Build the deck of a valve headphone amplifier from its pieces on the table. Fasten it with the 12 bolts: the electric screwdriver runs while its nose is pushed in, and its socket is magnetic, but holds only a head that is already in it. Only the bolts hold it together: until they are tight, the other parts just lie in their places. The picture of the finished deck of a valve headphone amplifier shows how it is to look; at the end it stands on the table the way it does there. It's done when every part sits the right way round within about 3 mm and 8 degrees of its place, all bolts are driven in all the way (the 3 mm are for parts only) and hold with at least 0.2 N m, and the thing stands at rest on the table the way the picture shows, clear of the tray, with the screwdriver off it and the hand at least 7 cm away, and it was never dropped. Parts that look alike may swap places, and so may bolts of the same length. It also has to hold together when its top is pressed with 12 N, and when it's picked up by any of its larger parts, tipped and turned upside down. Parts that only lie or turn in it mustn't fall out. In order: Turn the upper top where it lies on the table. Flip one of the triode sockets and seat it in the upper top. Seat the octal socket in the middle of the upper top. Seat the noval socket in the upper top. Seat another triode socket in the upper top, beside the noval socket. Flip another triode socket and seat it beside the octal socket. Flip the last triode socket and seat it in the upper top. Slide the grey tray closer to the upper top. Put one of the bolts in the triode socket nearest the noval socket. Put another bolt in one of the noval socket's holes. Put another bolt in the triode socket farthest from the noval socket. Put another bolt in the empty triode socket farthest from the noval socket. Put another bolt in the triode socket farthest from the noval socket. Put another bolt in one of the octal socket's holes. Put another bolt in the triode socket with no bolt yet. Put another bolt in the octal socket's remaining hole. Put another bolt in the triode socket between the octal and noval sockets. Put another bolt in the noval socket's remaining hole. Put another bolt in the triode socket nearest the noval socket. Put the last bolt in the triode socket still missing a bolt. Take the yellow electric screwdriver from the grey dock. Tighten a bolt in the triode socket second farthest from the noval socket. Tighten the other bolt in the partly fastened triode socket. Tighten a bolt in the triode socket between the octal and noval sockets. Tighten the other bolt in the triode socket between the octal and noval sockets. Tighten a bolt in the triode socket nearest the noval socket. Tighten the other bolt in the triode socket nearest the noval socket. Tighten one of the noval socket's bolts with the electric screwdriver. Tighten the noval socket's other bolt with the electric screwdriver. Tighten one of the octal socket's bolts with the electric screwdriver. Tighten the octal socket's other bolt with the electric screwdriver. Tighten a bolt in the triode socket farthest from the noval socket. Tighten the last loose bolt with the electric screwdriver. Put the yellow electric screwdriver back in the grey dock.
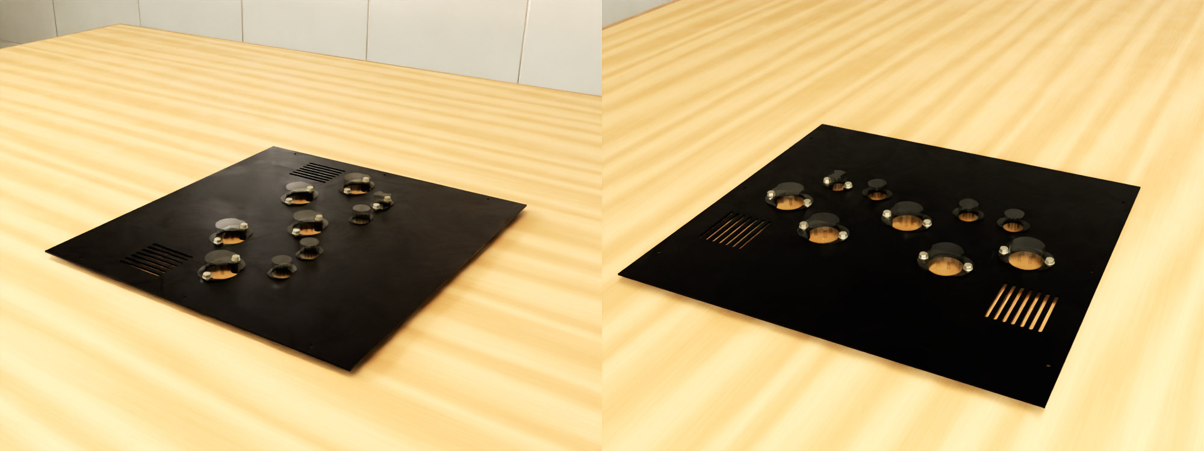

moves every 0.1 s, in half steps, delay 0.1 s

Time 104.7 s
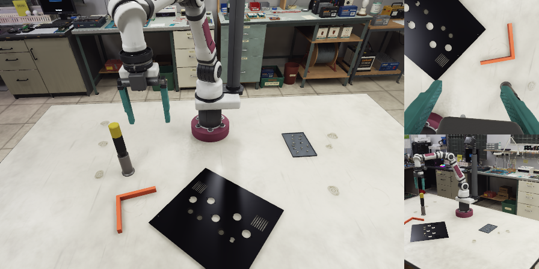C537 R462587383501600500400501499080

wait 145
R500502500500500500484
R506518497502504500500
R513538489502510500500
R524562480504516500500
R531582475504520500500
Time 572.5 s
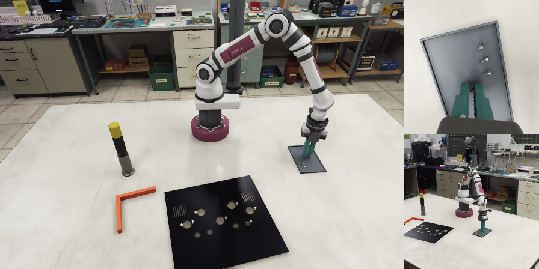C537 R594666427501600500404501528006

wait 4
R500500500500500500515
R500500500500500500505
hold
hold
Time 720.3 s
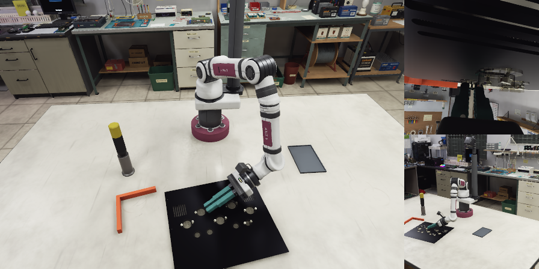C537 R496661367417544466539501408006

hold
R500502500
hold
R500502498
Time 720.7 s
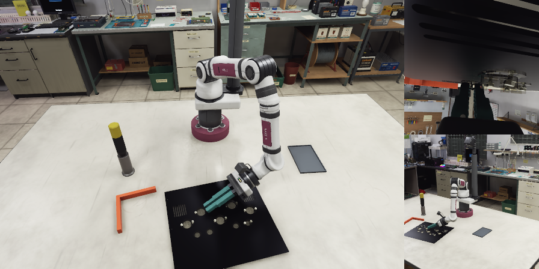C537 R496662368417545466539501408006

hold
hold
hold
hold
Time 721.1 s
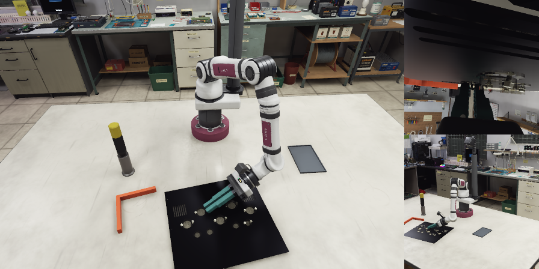C537 R496662367417545466539501408006

hold
R500500500500500500514
R500500500500500500505
hold
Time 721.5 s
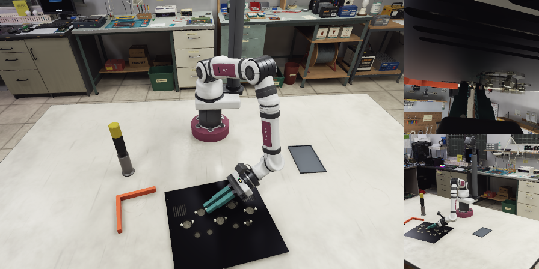C537 R496662367417545466539501408016

hold
hold
hold
hold
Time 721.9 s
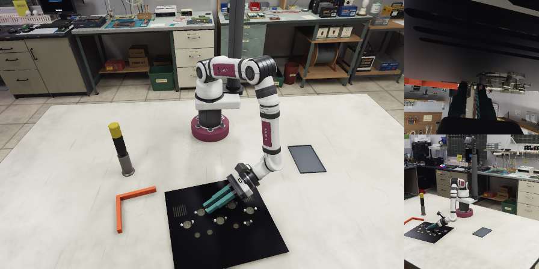C537 R496662367417545466539501408011

hold
hold
hold
hold
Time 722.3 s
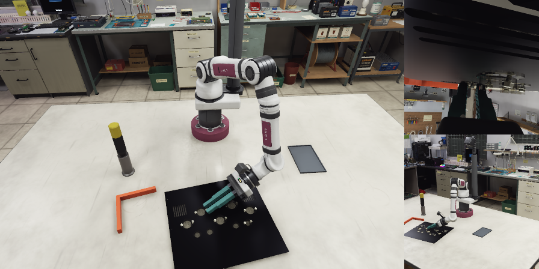C537 R496662367417545466539501408011

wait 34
R500494500
R500476500
R493458507498506496540
R473448528493526485540
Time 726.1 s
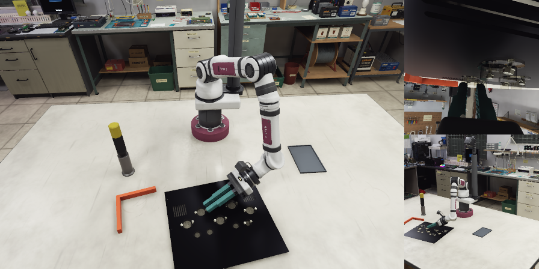C537 R496659367417545466539500408011

R455448548488544475540
R446454559485556468540
R446462561483560468532
R446466559481562468500
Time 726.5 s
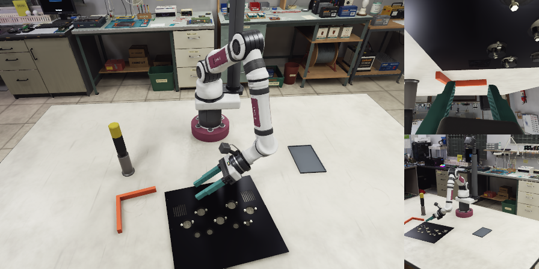C537 R487649377420558486508488401051

R446470557479562470500
R447472555477564472500
R449472553476564474500
R451472552476564476500
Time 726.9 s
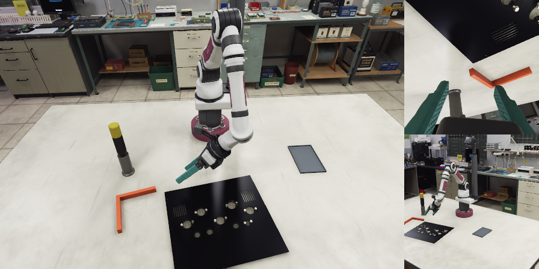C537 R476643389433574508462475411061

R453472550476562478500
R455472550474564477500
R457472550474564479500
R457472550473564483500
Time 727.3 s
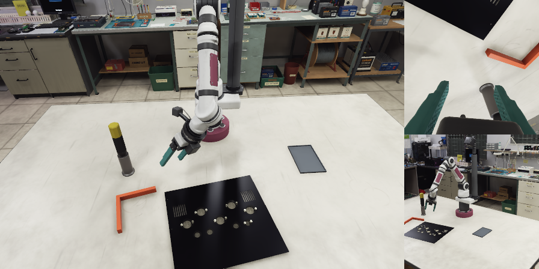C537 R467637399453587518424472441061

R457472548473564485500
R455474546471566485500
R455474546471566487500
R457476548473564489500
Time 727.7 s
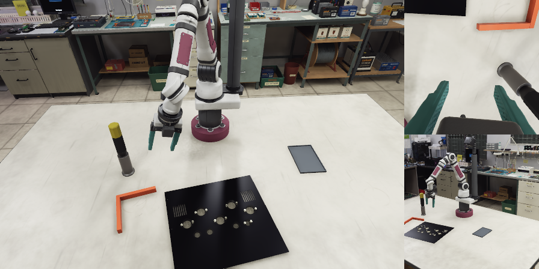C537 R458632408472595516404474486061

R457474548473566491500
R457476546473566491500
R456476544473566493500
R454476542472564495500
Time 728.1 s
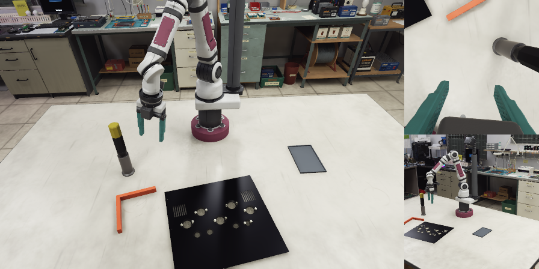C537 R450627418485599506408484535061

R448476539472564497500
R443478533474562498500
R440480518478554498500
R444488501488536501500
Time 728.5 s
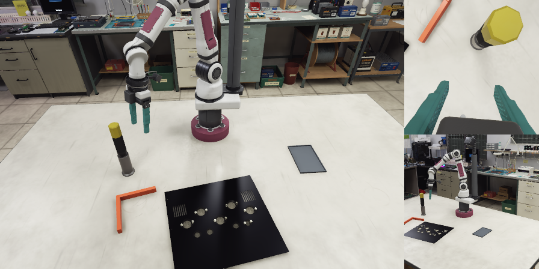C537 R439622425488599492431497573061

R453494487496516502500
hold
R490500495
hold
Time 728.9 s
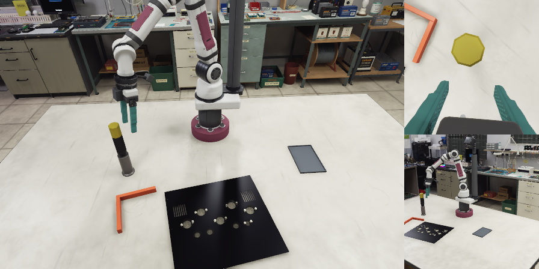C537 R432621423487599490440500580061

hold
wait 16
R500502498500502500500
R499514492500508500500
R497530486500514500500
